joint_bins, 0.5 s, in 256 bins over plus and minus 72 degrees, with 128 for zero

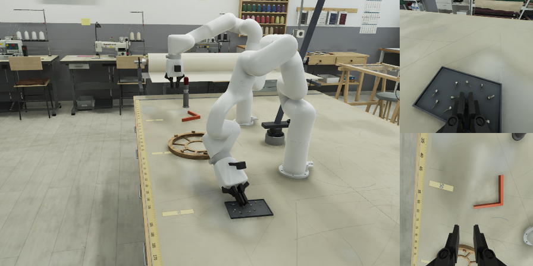R joints 27 -12 -39 126 -8 63 68, 469 -431 231, 0 0 -100, -97 -25 0, 24. L joints 6 20 -13 142 -66 56 157, 369 535 30, -24 79 -57, 96 29 0, 6. Camera 728 1462 645, -20 -91 -35, -98 21 2

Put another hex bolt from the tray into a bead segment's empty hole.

128 128 128 128 128 128 128 69 129 116 131 130 136 129 116 0
